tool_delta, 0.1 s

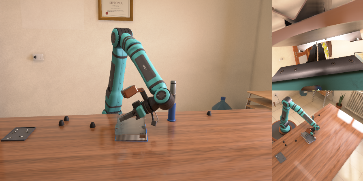R -61 357 1035, -87 48 11, -13 -1 -99, 6. Base. Camera 418, 0 21 98, 100 -2 0

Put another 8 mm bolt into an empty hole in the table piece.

R504500502500500500494 B500500500
